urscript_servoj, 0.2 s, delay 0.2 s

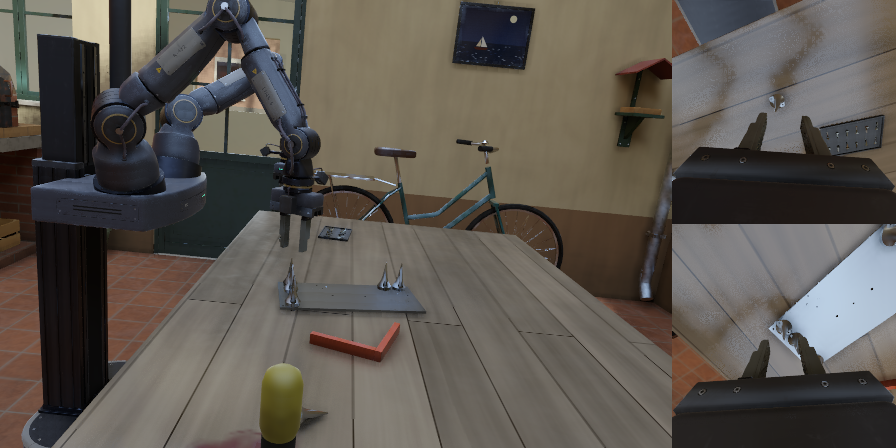R joints -24 50 -42 101 18 36 -83, 474 -238 105, 0 0 -100, 89 -45 0, 39. L joints 28 49 45 115 -69 58 39, 405 160 117, -1 1 -100, 40 92 0, 46. Torso joints 549. Base. Camera 585 -1313 415, -2 97 -23, 99 4 9
servoj([-0.4175, 0.8757, -0.7248, 1.7637, 0.3216, 0.6297, -1.4482]) # right
rq_move(165) # right
servoj([0.4973, 0.8492, 0.7921, 2.0155, -1.2114, 1.0108, 0.6737]) # left
rq_move(149) # left
set_torso([0.549])
set_base([0.000, 0.000, 0.0000])

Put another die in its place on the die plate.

servoj([-0.4159, 0.8774, -0.7244, 1.7625, 0.3218, 0.6304, -1.4487]) # right
servoj([0.4382, 0.9222, 0.7165, 2.0060, -1.2880, 0.9509, 0.8432]) # left
rq_move(148) # left
set_base([0.000, 0.000, -0.0003])
